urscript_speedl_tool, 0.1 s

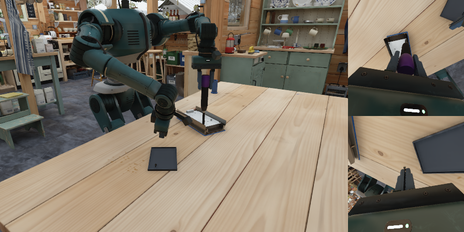R -46 385 802, -11 87 49, -18 46 -87, 2. L 127 227 924, 0 100 0, -100 0 -7, 35. Base. Camera 436, 0 36 93, 100 0 0

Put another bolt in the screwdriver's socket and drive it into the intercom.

speedl(in_tool([0.029, -0.095, 0.040, 0.68, 0.10, -1.44]), a=5) # right
rq_move(255) # right
speedl(in_tool([0.000, 0.000, 0.000, 0.00, 0.00, 0.00]), a=5) # left
rq_move(255) # left
set_base([0.000, 0.000, 0.00])
